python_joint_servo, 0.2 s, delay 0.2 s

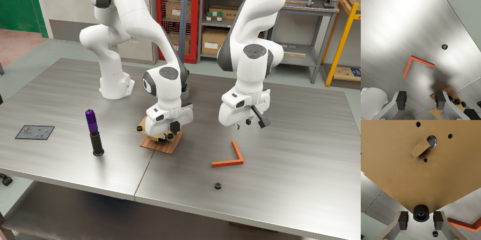R joints 46 26 1 119 -1 36 3, 462 73 873, 0 0 -100, -70 71 0, 39. L joints 22 -13 -21 147 -7 45 51, 491 352 1000, 0 0 -100, 70 -71 0, 44. Camera 1357 330 1653, -77 -19 -61, -24 97 1
right.servo_j([0.804, 0.448, 0.018, 2.069, -0.014, 0.625, 0.057])
right.gripper.move(0.039)
left.servo_j([0.381, -0.229, -0.367, 2.570, -0.116, 0.789, 0.890])
left.gripper.move(0.044)

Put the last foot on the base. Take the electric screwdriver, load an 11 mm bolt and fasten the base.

right.servo_j([0.773, 0.336, 0.036, 2.140, -0.019, 0.665, -0.037])
right.gripper.move(0.010)
left.servo_j([0.410, -0.063, -0.364, 2.528, -0.038, 0.674, 0.863])
